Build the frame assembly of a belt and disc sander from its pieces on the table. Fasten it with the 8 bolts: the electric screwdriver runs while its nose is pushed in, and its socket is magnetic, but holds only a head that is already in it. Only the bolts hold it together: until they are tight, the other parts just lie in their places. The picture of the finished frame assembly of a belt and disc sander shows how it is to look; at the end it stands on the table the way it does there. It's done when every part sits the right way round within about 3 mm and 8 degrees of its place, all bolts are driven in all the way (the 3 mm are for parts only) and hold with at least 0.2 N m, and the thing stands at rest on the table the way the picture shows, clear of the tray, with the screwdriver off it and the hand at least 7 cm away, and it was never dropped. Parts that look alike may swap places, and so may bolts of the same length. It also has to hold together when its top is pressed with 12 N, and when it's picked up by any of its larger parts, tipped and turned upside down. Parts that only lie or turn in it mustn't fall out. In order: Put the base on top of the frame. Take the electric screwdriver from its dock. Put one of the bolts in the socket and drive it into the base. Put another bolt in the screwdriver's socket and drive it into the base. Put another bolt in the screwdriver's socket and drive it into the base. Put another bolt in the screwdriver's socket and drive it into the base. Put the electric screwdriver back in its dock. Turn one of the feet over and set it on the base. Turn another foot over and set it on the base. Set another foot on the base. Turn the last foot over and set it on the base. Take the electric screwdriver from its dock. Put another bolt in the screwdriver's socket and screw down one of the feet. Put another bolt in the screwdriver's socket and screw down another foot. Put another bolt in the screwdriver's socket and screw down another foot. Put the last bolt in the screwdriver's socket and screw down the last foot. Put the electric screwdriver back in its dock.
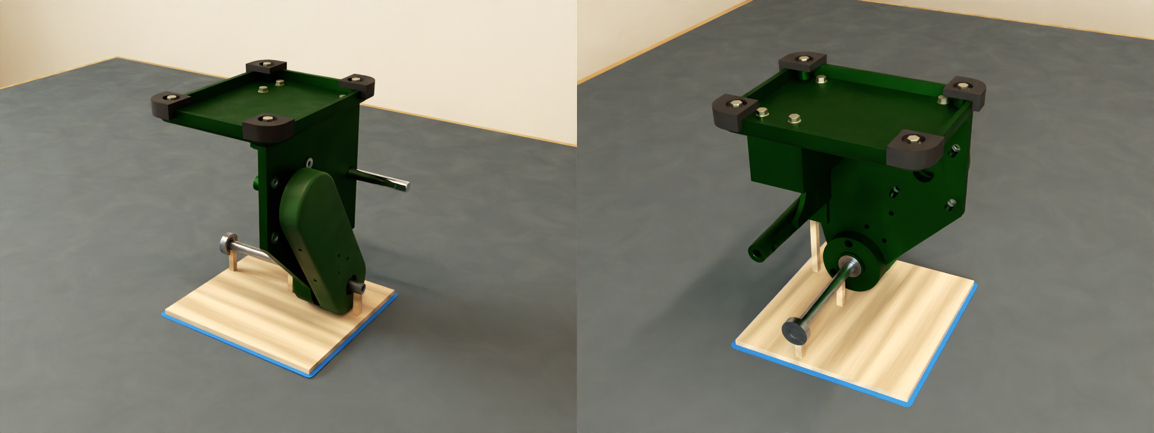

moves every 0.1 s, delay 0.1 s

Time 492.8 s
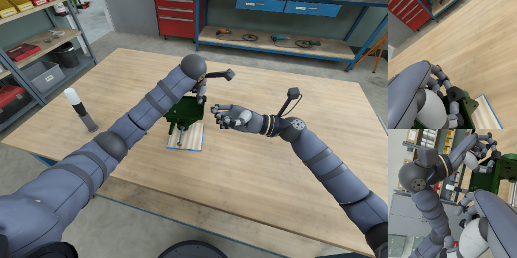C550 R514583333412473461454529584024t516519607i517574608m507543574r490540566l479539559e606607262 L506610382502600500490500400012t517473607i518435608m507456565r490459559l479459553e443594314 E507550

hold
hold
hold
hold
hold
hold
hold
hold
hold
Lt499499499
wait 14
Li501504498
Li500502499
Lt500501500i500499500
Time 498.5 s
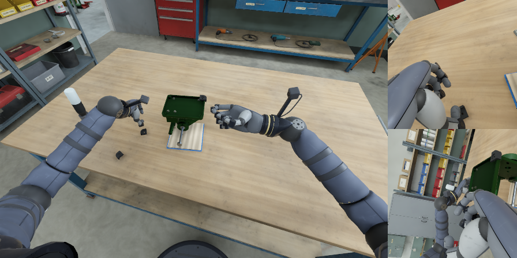C550 R514583333412473461454529584024t516519607i517574608m507543574r490540566l479539559e606607262 L443636379522597511521506402023t517479606i517427608m506456574r490460566l478461560e398608281 E507550

L496532499501497499500
L499521500
L500511500500500500500
hold
hold
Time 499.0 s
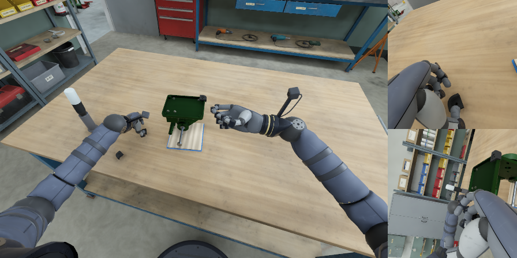C550 R514583333412473461454529584024t516519607i517574608m507543574r490540566l479539559e606607262 L441652379524596513525507404023t517479606i517427608m506456574r490460566l478461560e400612276 E507550

hold
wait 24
L500502500
L500505500
L500509499
L500512499500499500500
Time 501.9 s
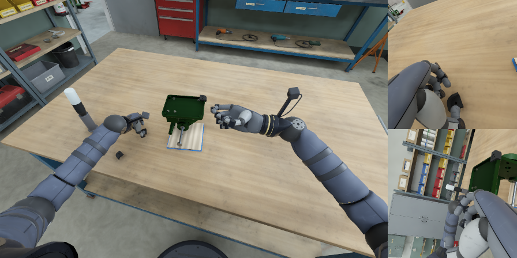C550 R514583333412473461454529584024t516519607i517574608m507543574r490540566l479539559e606607262 L441653379524596513525507403023t517479606i517427608m506456574r490460566l478461560e400613276 E507550

L500513500
L500510501
L500507500
L500505500
hold
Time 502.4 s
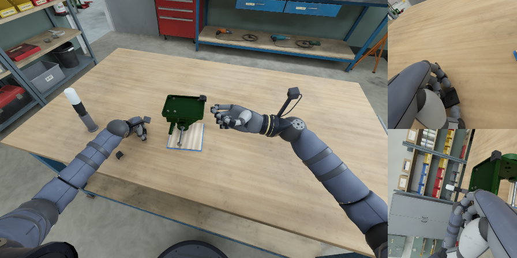C550 R514583333412473461454529584024t516519607i517574608m507543574r490540566l479539559e606607262 L441658379524596513526507404023t517479606i517427608m506456574r490460566l478461560e402614275 E507550

hold
Lt500496501i500505500
Li501505500
Li501505500
Lt501496500i501505500
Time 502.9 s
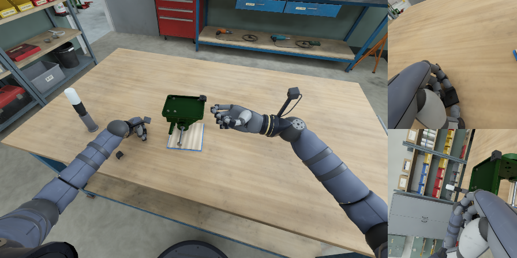C550 R514583333412473461454529584024t516519607i517574608m507543574r490540566l479539559e606607263 L441658379524596513526507404019t517478607i517432608m506456574r490460566l478461560e402614276 E507550

Li500505500
Lt500496500i500505500
Lt500496500i500506499
Lt499499500i500501499
Lt500498499i501503498m500500499l501500499
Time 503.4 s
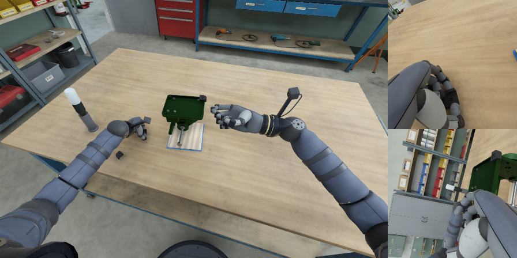C550 R514583333412473461454529584024t516519607i517574608m507543574r490540566l479539559e606607263 L441658379524596513526507404014t517475607i518436609m506456574r490460566l478461560e402614276 E507550

Lt500496498i501505497m501500497r500500497l501500497
hold
Lt500496499i501506498m500500497r500500497
Lm500500497r500500497l501500498
Lm500500497l501500498
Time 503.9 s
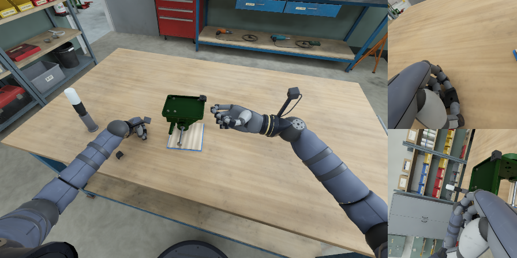C550 R514583333412473461454529584024t516519607i517574608m507543574r490540566l479539559e606607263 L441658379524596513526507404013t518474607i518436608m506456571r490460563l479461557e402614276 E507550

Lm500500497r500500497l500500498
L499499501m500500497r500500497l500500498
L500496501m500500497l500500498
L500491501m500500497r500499497l500499498
L500486500m500500497l500499498
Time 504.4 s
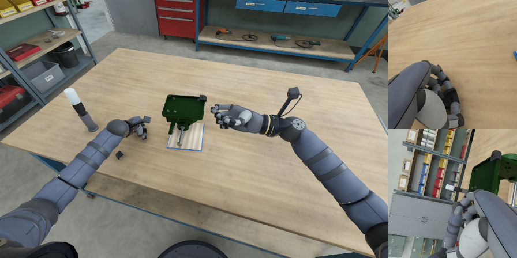C550 R514583333412473461454529584024t516519607i517574608m507543574r490540566l479539559e606607262 L441657379524596513526507404013t518474607i518436608m506456566r490460559l479460554e402614275 E507550

L500488499
L500492500m500499498r500499499l500499499
L500496500t499497497l500499499
Lr500498499
L500500500l500499499
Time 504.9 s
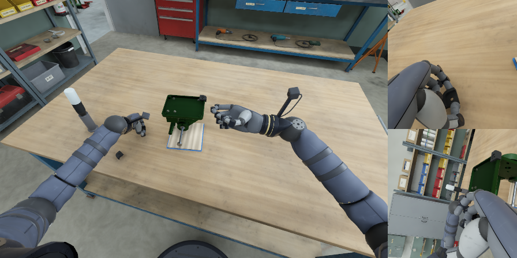C550 R514583333412473461454529584024t516519607i517574608m507543574r490540566l479539559e606607262 L441653379524596513526507404013t518473607i518436608m506455563r490459557l478459551e400613276 E507550

hold
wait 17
Li500506498
hold
hold
Li501506498
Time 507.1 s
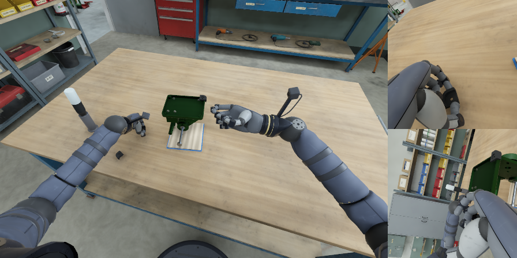C550 R514583333412473461454529584024t516519607i517574608m507543574r490540566l479539559e606607262 L441653379524596513526507404013t518473607i517435609m506455563r490457556l478458551e400613276 E507550

hold
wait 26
R498497500501500500500i500499500 L500496498499500498500
R491490500503502498500t500503499i500496499m500500499r500500498l500500499 L500486494496498494500
R483482500506505496500t500505499i500495499m500500497r500500497l500500497 L499479491494496491500
R475474501509508493500i500495499l501500497 L498477488492494488500
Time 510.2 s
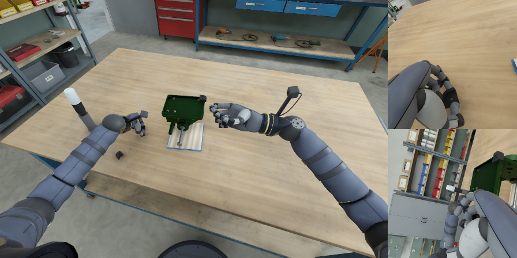C550 R511580334410476462457527586022t516520606i517572607m507543573r490540565l479539559e607605265 L441649377529595510529501404013t518473607i517435609m506455563r490457556l478458551e398612276 E507550

R468471501511509492500t501499500i500502500m500500502r500500502l500500501 L499479486490494487500
R465471502512510492500r500500502l500500502 L499480486490494486500
R465476502512510492500e506459533 L499481487491494487500t499497497
R468482500510508493500t500499500r500500501l500500501 L499484489492495489500
R471488499509507494500e489484523 L500486490493496490500
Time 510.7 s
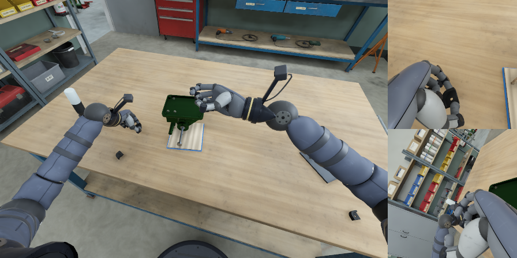C550 R494567335403497475475512596022t517521606i517573607m507543575r490540566l479539559e609589280 L441638370551586500537478410013t517473607i517435609m506455563r490457556l478458551e395610274 E507550

R469492500509507494500 L500485490493496489500
R463496502510508493500 L499483489491495488500
R458502503511510492500 L499481488490494487500
R457507503512511492500 L499480488490494486500
R458513502512511492500e447528503 L499480487491494486500
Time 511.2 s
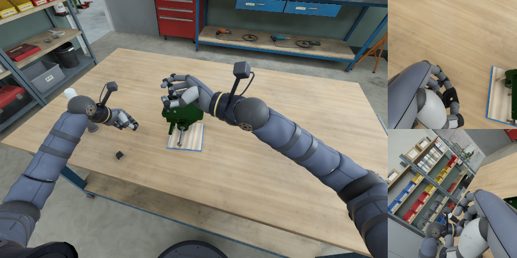C550 R476566336401511488488498599022t517521606i517573607m507543575r490540566l479539559e592597287 L441629364567574494539458418013t517473606i517435609m506455563r490457556l478458551e394609273 E507550

R459517502512510492500 L500480487491494486500
R462518502511509493500 L500480488490495486500
R465517502509508494500 L500480488490495486500
R469514502506505496500 L500479488490494487500
R475510502503502498500 L500479488490494487500
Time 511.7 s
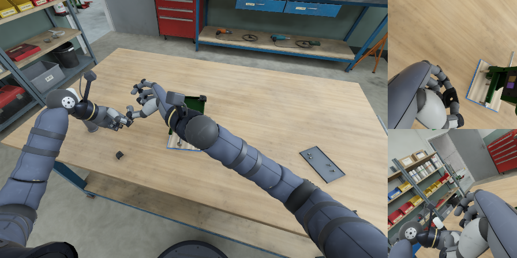C550 R452575338404525510504477597022t517521606i517573607m507543575r490540566l479539559e561611286 L442616356587549492532432434013t517473606i517435609m506455563r490457556l478458551e393609271 E507550

R482507502e483501500 L501479489491494486500
R488504502 L501480489491494486500
R494501501 L501480489490494486500
R498500500 L501479490490495486500
L500479490491495486500
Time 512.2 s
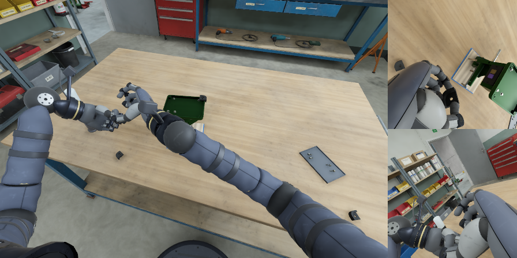C550 R445578339404526511505475597022t517521606i517573607m507543575r490540566l479539559e556611286 L443603350597523497519415451013t517473606i517435609m506455563r490457556l478458551e394611269 E507550

L500478490491494486500
L501478490490494486500
L502479490490494486500
L501479490491494486500
L501478490491495486500
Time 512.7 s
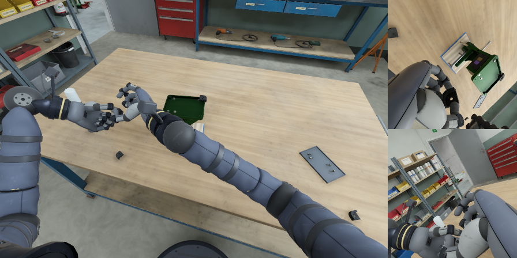C550 R445578339404526511505475597022t517521606i517573607m507543575r490540566l479539559e556611286 L443590345600497507499405469013t517473606i517435609m506455563r490457556l478458551e396614267 E507550

L501479491491495487500
L501482492492495489500
L501486494494496491500t500497498
L501490496496498493500
L501495498498499496500
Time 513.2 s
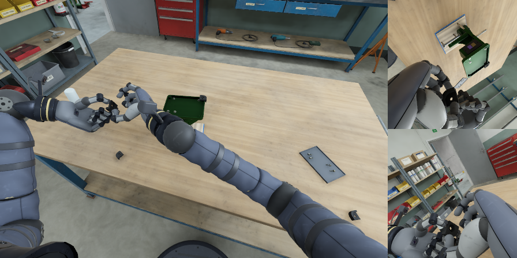C550 R445578339404526511505475597022t517521606i517573607m507543575r490540566l479539559e556611286 L443580342596478518481403482013t517473607i517435609m506455563r490457556l478458551e398616265 E507550

L500498499
hold
L500500500
hold
hold
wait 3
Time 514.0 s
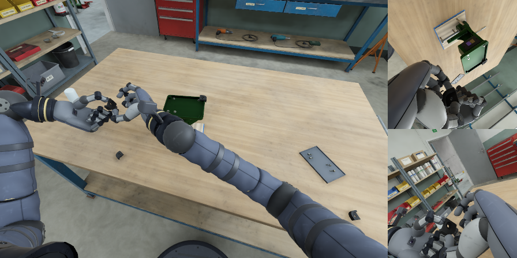C550 R445578339404526511505475597022t517521606i517573607m507543575r490540566l479539559e556611286 L443579341595476519479404483013t518473607i517435609m506455563r490457556l478458551e398616265 E507550

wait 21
R499501500
R495502501500499501500e500497504
R492502502500498502500
R490502503500498502500e498494506
R490503501
R493502500e498494506
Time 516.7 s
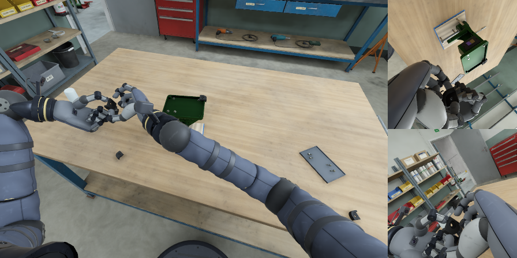C550 R441579340403524509503475597022t517521606i517573607m507543575r490540566l479539559e555610288 L443579341595476519479404483013t518473607i517435609m506455563r490457556l478458551e398616265 E507550

R496501500
R499500501
hold
Rt500502500i500498500
Rt500505500i500496500
hold
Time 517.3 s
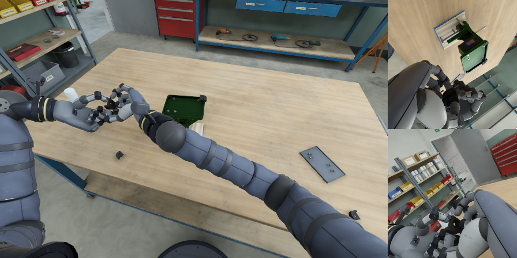C550 R439579340403524509503475597021t517521606i517572607m507543575r490540566l479539559e554608289 L443579341595476519479404483013t518473607i517435609m506455563r490457556l478458551e398616265 E507550

Ri500496500
Rt500502500i500496500
Ri500496500 Lt499497498
Rt500502500i500496500
Rt500499500i500500501
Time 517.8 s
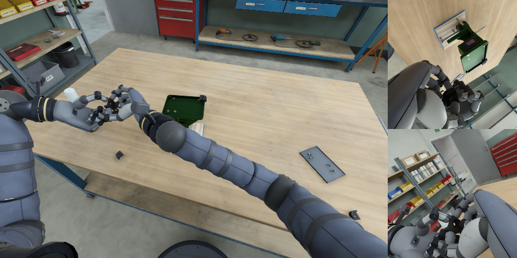C550 R439579340403524509503475597014t517526606i517567607m507543575r490540566l479539559e554608289 L443579341595476519479404483013t518473607i517435609m506455563r490457556l478458551e398616265 E507550

Rt500501499i500498499m500500498r500500499l500500499 Lt499497497
Rt500502499m500500497r500500497l500500497
Rt501504499i501496498m500500497
Rm500500497r500500497
Rm500500497r500500497l501501498
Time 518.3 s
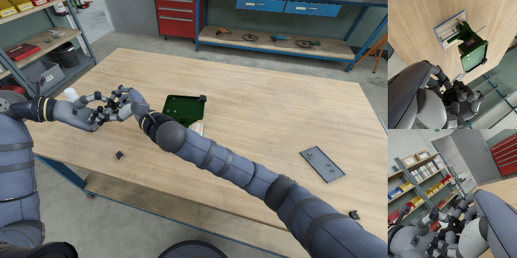C550 R439579340403524509503475597012t517527606i518566607m507543572r490540564l479539557e554608289 L443579341595476519479404483013t517473607i517435609m506455563r490457556l478458551e398616265 E507550

Rm500500497r500500497l501501498
Rm500500497r500500497l501501498
Ri500496499m500500497r500501498l500501498
Rt500502499
Rm500501498r499501499
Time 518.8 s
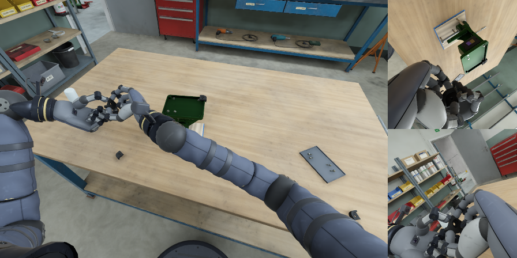C550 R439579340403524509503475597012t517527606i518566607m507543568r491540560l479540554e554608289 L443579341595476519479404483013t517473607i517435609m506455563r490457556l478458551e398616265 E507550

Rr499501499l500500499
hold
Rr500501499
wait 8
Lt500498499i501505498
Lt500499499i500502499
Lt500501500i500499500
Lt500502500i500498500
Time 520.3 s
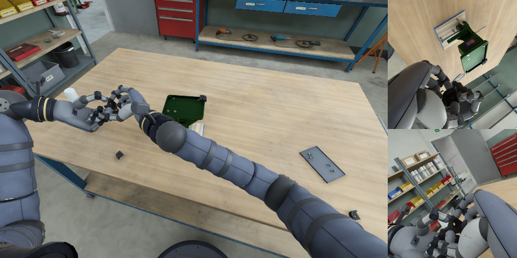C550 R439579340403524509503475597012t517528606i517566607m507544566r490542558l479541553e554608289 L443579341595476519479404483013t518473607i517435609m506455563r490457556l478458551e398616265 E507550

Lt499504500i499496500
Lt499505500i499495500
Lt499507500i499491499m500501505r500502503l500501501
Lt499504500i499494499m500502507r500502506l501502505
Lt500502500m500502508r500501505l500502504
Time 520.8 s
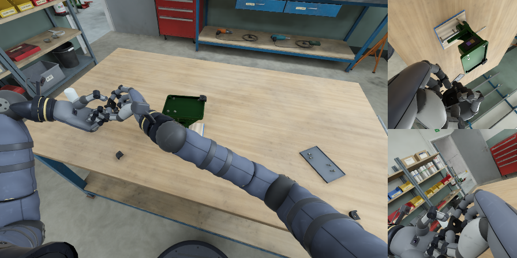C550 R439579340403524509503475597012t518528606i517566607m507544566r490542558l479541553e554608289 L443579341595476519479404483022t517479607i517429609m506455563r490458556l478458551e398616265 E507550

Lm500500506r500501503l501502506
Lm500499504r500500502
R501500499t499502499 Lm500499503l501501504
R502499499e506494505 Lr500500502
R504499500 L496501499r500500502
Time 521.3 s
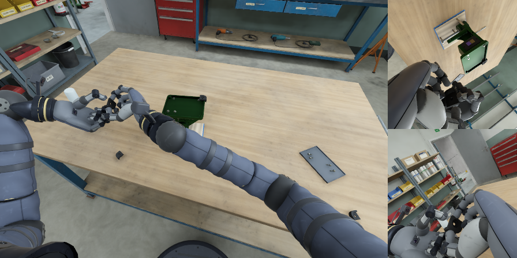C550 R439579340403524509503475597012t517528606i517566607m507544566r490542558l479541553e554608289 L443579341595476519479404483025t517481607i516425608m506456573r490459562l479461558e398616265 E507550

R506499500e509493506 L491503498
R508498499499500499500 L483505497500500501500r500500502
R510498500499500497500 L477507496501500502500t500498500i500502500e481490486
R516500501498501493500 L479511497502502507500t500498499i501503499
R523501503497502489500 L484514499502504512500t500496499i501505498m500500497r499500497l500499498
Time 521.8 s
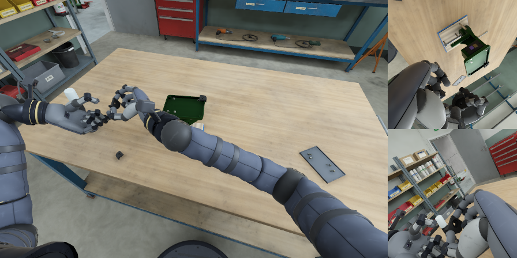C550 R443579340404526509503476597012t517528606i517566608m507544566r490542558l479541553e560604292 L436581340596477518480404483025t517481607i516426608m506456574r491460565l479461559e394614261 E507550

R528503505497502485500 L490517501503505515500t500496499i501505498l501500497e478480495
R531504507496502483500 L493518501503505516500t500501500i500499500m500500501r500500501l500500501e475477493
R531503507496503482500 L493519501503505517500i499497501r500500502l500500502
R530504506496503482500 L494519501504505518500t500502501l500500502
R529505507496503482500e518467511 L495518502504505518500r500500501
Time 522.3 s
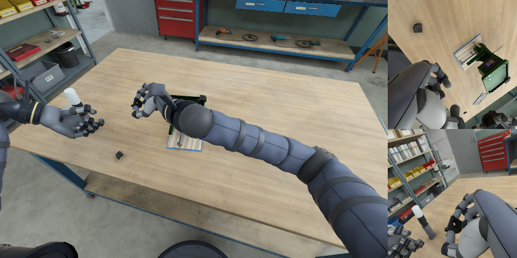C550 R459581343415552511502482598012t517528606i517566608m507544566r490542558l479541553e573590300 L430592340600504509506403478021t517479606i517428607m506456574r490460565l479461559e383604259 E507550

R529505508496503482500 L496518502503505517500
R529505509496503482500 L496519502503505517500
R528507509495503482500 L496519502504505517500
R528508509495503481500 L496518502504505517500
R527509509496503481500 L496518502503505518500
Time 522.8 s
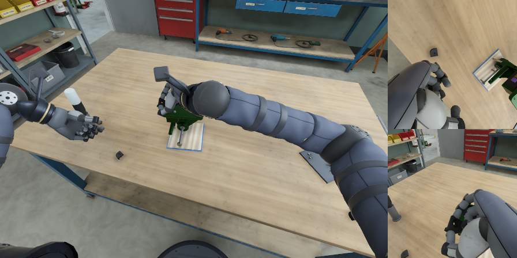C550 R477586348441580510503490599012t517528606i517566608m507544566r490542558l479541553e582573305 L427605341592539500537413468022t517479607i517427607m506456574r490460566l479461559e378597260 E507550

R527510509496503482500t500502499 L496519502503505518500
R527512509496503482500e502481504 L497519503504505517500
R526513509496503482500 L498519503504505517500
R524514509496503482500 L498519502504505517500
R524516508496503482500 L499519502504505517500
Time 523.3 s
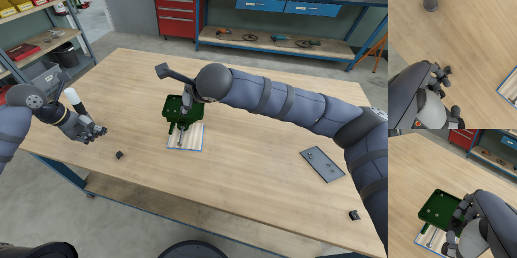C550 R493593353472596506506496600012t517528606i517566608m507544566r490542558l479541553e583563307 L424616342574567495559431458022t517479607i517427607m506456574r490460566l479461559e375592262 E507550

R524517508496503483500 L500520503504505517500
R520518507497503485500 L500520504504505517500
R515520505497502488500 L500520504503505518500
R509518503498501493500e497500501 L500520503503505518500
R503514501 L500520503504505517500
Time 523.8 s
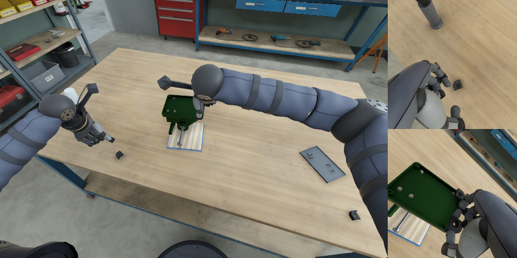C550 R505603356499600500511500599012t517528606i517566608m507544566r490542558l479541553e581562308 L423628344547588493573457447022t517479607i517427607m506456574r490460566l479461559e377592267 E507550

R501508499 L500521503504505517500
R500503499 L500521503504505517500
L499521504504505517500
L498520504504505517500
L498521503503505515500
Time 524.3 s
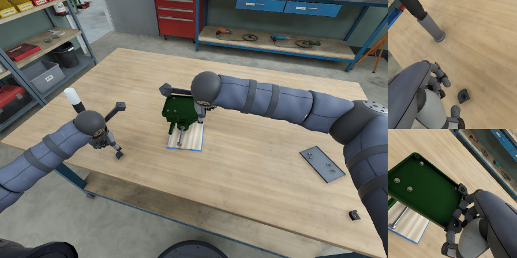C550 R505606356500600500511500599012t517528606i517566608m507544566r490542558l479541553e581563308 L421640346516599497577486437022t517479607i517427607m506456574r490460566l479461559e381597270 E507550

L498522502503504513500
L499520501502502508500
L500516500
L500509499
L500503499
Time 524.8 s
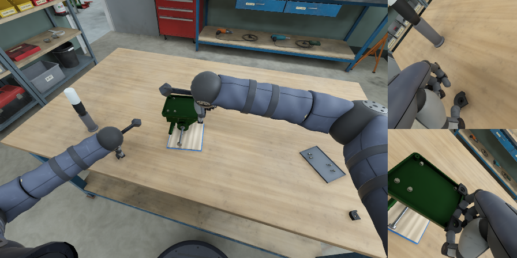C550 R505606356500600500511500599012t517528606i517566608m507544566r490542558l479541553e581563308 L420650347500600500574500433022t517479607i517427607m506456574r490460566l479461559e384600270 E507550

hold
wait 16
Rt501502499
hold
hold
hold
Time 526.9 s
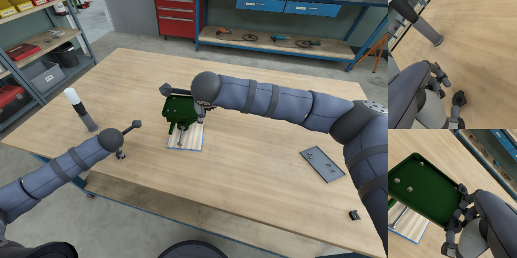C550 R505606356500600500511500599012t518528606i517566608m507544566r490542558l479541553e581563308 L420650347500600500575500433022t517479607i517427607m506456574r490460566l479461559e384601270 E507550

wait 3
Rt499502499
hold
hold
R500502500501501499500
R500505500502502498500
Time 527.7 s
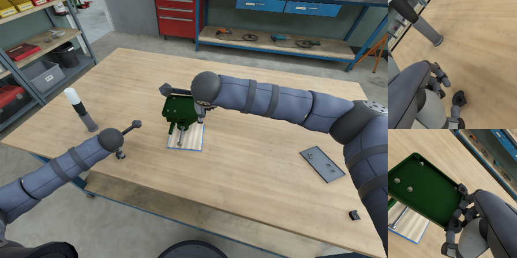C550 R505606356500600500511500599012t517528606i517566608m507544566r490542558l479541553e581563308 L420650347500600500575500433022t517479607i517427607m506456574r490460566l479461559e384601270 E507550

R500507500501501498500
R499506501
R499504502
R499502502
R499501501
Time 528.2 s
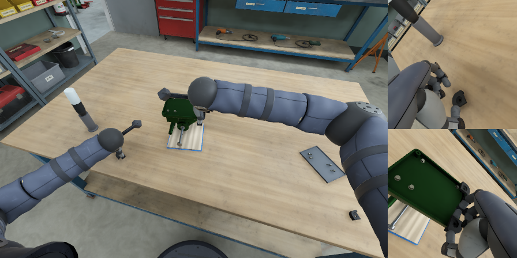C550 R505609357502600501512499599012t517528606i517566608m507544566r490542558l479541553e579564308 L420650347500600500575500433022t517479607i517427607m506456574r490460566l479461559e384601270 E507550

R499500501
R499500501
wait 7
Rt501502499
hold
hold
hold
hold
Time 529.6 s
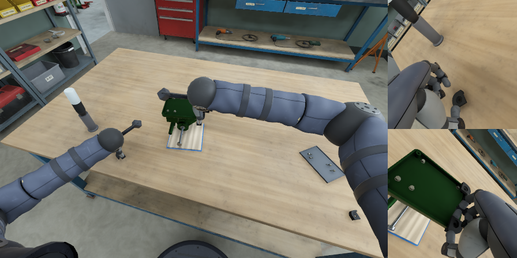C550 R505610357502600501512499599012t517527606i517565607m507544566r490542558l479541553e579564308 L420650347500600500575500433022t517479607i517427607m506456574r490460566l479461559e384601270 E507550

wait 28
L500501500
L500505500500499500500
L499509501
L499512501500499499500
L500513501
L500511500500499500500
